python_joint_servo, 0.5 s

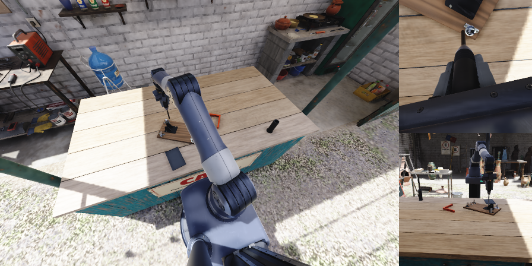R joints -12 66 39 0 66 -2, 719 143 978, 14 4 -99, -25 97 0, 32. Torso joints 590. Base. Camera 11 132 1604, 54 -18 -82, -31 -95 0
arm.servo_j([-0.211, 1.160, 0.676, 0.006, 1.147, -0.040])
arm.gripper.move(0.032)
torso.move(0.590)
base.move(0.000, 0.000, 0.000)

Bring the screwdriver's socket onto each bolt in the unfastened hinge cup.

arm.servo_j([-0.231, 1.195, 0.624, 0.003, 1.161, -0.019])
arm.gripper.move(0.000)
